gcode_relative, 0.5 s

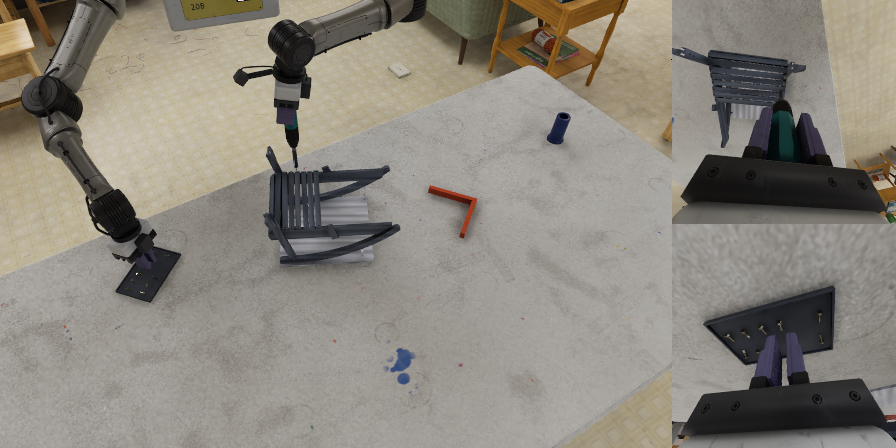R 616 -313 38, 10 11 -99, -78 62 -1, 10. L 518 81 323, -5 -15 -99, -97 26 1, 30. Base. Camera 1458 -31 1064, -62 14 -77, 25 97 -2

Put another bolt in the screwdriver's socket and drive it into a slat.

T1 G91 G1 X0.3 Y0.7 Z-18.8 A0.0 B0.1 C1.4 S13.1
T2 G91 G1 X-6.0 Y1.1 Z-12.3 A0.0 B0.0 C0.0 S0.2
